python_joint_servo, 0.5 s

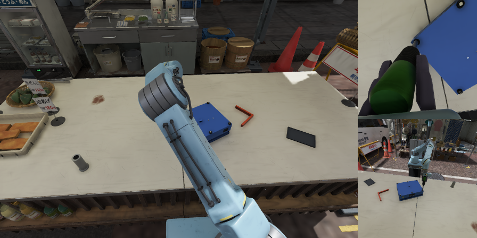R joints -39 55 -44 75 28 53 159, 721 171 245, 34 -2 -94, -6 -100 0, 30. Torso joints 572. Base. Camera 20 180 801, 69 -4 -72, -6 -100 0
arm.servo_j([-0.675, 0.961, -0.765, 1.304, 0.483, 0.920, 2.779])
arm.gripper.move(0.030)
torso.move(0.572)
base.move(0.000, 0.000, 0.000)

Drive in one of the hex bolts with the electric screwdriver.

arm.servo_j([-0.673, 0.973, -0.763, 1.304, 0.487, 0.912, 2.782])
arm.gripper.move(0.000)
